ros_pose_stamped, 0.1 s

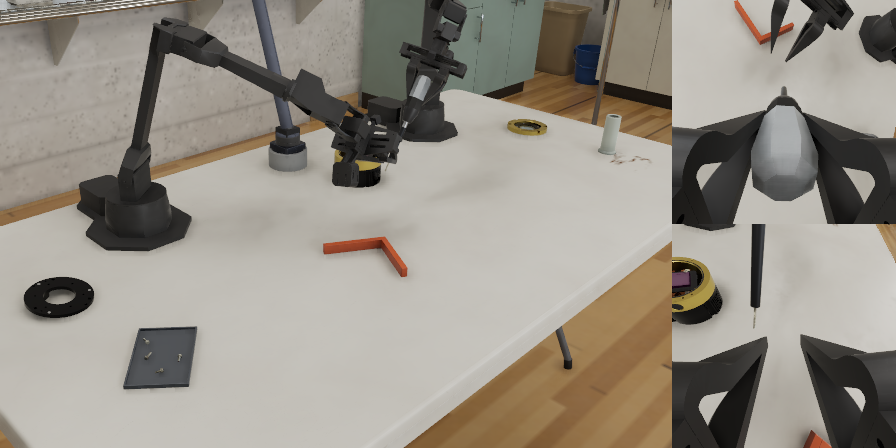R 387 -59 141, 1 75 -67, 97 16 18, 30. L 348 76 243, 0 -53 -85, -90 -37 23, 33. Camera 1310 -1138 703, -63 63 -45, 70 71 2
right_pose: {position: {x: 0.3870, y: -0.0586, z: 0.1414}, orientation: {x: -0.563, y: -0.718, z: -0.324, w: 0.250}}
right_gripper: {position: 0.0299}
left_pose: {position: {x: 0.3480, y: 0.0755, z: 0.2428}, orientation: {x: 0.813, y: -0.512, z: 0.148, w: 0.234}}
left_gripper: {position: 0.0331}

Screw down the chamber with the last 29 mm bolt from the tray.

right_pose: {position: {x: 0.4115, y: -0.0869, z: 0.1385}, orientation: {x: -0.483, y: -0.783, z: -0.343, w: 0.188}}
right_gripper: {position: 0.0297}
left_pose: {position: {x: 0.3267, y: 0.0613, z: 0.2460}, orientation: {x: 0.754, y: -0.614, z: 0.129, w: 0.195}}
left_gripper: {position: 0.0287}
